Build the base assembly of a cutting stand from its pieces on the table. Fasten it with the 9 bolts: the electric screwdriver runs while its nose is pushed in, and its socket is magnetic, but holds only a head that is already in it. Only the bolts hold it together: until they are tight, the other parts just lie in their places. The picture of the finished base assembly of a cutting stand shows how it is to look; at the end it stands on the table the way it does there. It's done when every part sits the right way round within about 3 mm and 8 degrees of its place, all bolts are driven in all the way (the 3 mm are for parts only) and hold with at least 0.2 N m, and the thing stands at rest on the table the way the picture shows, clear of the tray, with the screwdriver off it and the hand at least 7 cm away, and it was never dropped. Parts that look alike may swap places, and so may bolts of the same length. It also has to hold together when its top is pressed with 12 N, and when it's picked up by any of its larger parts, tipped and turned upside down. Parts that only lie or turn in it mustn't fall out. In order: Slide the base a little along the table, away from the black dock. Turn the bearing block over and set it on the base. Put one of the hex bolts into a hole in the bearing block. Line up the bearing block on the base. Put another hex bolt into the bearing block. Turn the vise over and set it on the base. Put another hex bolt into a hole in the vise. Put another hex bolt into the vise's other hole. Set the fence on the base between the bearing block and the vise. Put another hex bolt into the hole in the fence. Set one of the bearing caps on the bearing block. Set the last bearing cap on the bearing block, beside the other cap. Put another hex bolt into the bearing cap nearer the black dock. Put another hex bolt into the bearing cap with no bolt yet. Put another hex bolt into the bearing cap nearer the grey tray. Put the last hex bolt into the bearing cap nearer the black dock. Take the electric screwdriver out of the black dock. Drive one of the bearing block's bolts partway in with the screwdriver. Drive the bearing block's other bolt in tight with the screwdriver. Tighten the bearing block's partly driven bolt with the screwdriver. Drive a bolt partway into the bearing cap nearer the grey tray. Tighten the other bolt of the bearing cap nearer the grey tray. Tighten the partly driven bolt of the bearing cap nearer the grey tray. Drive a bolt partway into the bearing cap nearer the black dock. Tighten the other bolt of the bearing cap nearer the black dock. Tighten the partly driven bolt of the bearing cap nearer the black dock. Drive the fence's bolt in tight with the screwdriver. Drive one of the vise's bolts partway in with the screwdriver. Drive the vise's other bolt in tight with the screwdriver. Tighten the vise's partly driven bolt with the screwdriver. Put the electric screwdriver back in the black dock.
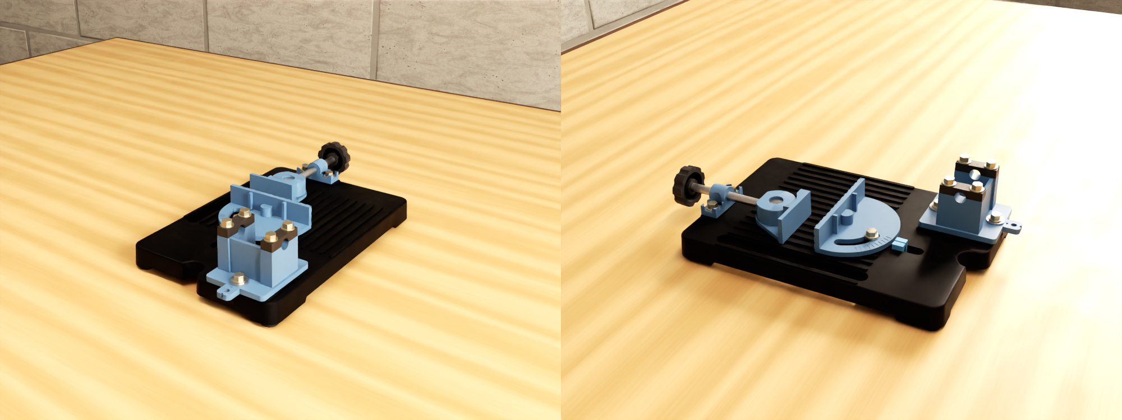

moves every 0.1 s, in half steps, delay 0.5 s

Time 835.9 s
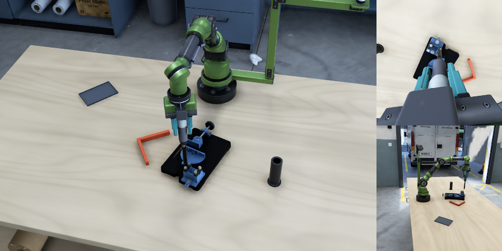C544 R483756507501600496400500491034e503708584

R500512500
hold
hold
hold
hold
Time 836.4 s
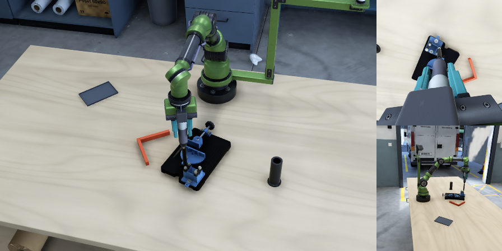C544 R482760509500600496400500491034e503706586

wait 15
R500502500
R500504500
R500506500
R500506500
R501502502
R501502502
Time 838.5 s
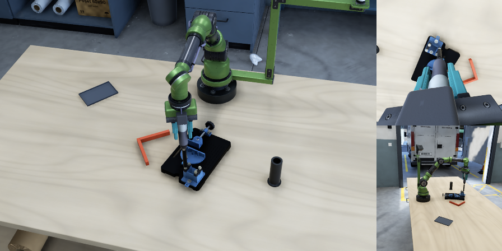C544 R482762509500600496400500492034e503706586

R499502503
hold
R500496500
hold
hold
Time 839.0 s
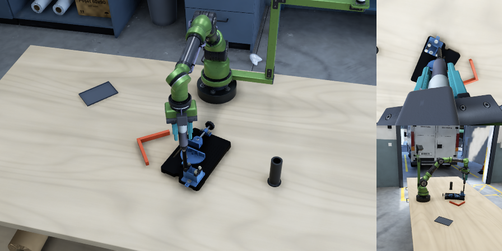C544 R482764510500600496400500491034e503706587

hold
hold
hold
hold
hold
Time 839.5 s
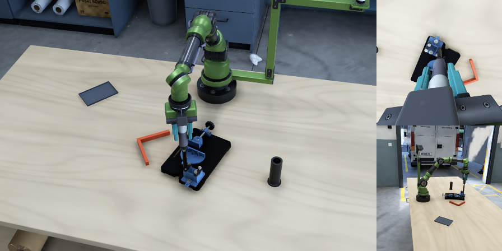C544 R482764510500600496400500492034e503706587

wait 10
R500500500
R500502500
R500504500
R500504500
R500506500
hold
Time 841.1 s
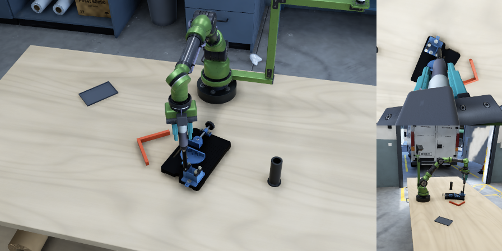C544 R482764510500600496400500492034e503706587

R500508500
hold
hold
R501508502
hold
